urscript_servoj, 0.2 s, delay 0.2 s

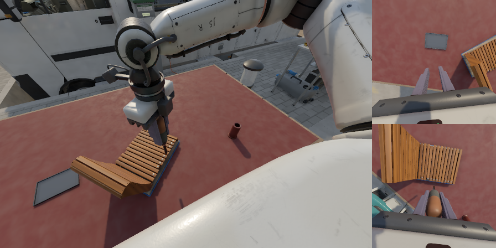R joints 117 23 -107 110 -68 77 40, 378 -59 222, 0 0 -100, 66 -75 0, 33. L joints 75 73 -52 113 -85 113 59, 381 374 258, 0 0 -100, 34 -94 0, 32. Torso joints 349. Base. Head -25 50. Camera 140 -33 553, 58 -27 -77, -42 -91 0
servoj([2.0394, 0.4056, -1.8591, 1.9225, -1.1908, 1.3473, 0.6948]) # right
rq_move(189) # right
servoj([1.3075, 1.2748, -0.9112, 1.9640, -1.4821, 1.9762, 1.0278]) # left
rq_move(192) # left
set_torso([0.349])
set_base([0.000, 0.000, 0.0000])
set_head([-0.4376, 0.8723])

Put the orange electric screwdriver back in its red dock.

servoj([2.1181, 0.5475, -1.8869, 1.9838, -1.1463, 1.3823, 0.8005]) # right
rq_move(255) # right
servoj([1.3111, 1.2732, -0.9097, 1.9634, -1.4799, 1.9808, 1.0295]) # left
set_torso([0.347])
